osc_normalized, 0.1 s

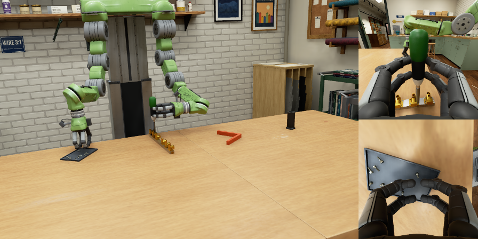R 485 -358 779, 2 5 -100, -94 34 0, 8, tips 18 -12 131, 18 12 131, -18 12 131, -18 -12 131. L 446 -3 900, -7 -100 0, -100 7 -1, 22, tips 19 19 145, 18 -19 145, -18 -19 145, -18 19 145. Base. Camera 1921 -415 1242, -91 34 -25, 36 93 -5

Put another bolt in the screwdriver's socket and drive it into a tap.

[0.000, 0.000, 0.000, 0.000, 0.000, 0.000, 0.87, 0.000, 0.000, 0.000, 0.000, 0.000, 0.000, 0.000, 0.000, 0.000, 0.000, 0.000, 0.000, -0.006, 0.000, -0.019, 0.000, 0.000, 0.000, 0.89, 0.000, 0.000, 0.000, 0.000, 0.000, 0.000, 0.000, 0.000, 0.000, 0.000, 0.000, 0.000, 0.000, 0.000, 0.000]
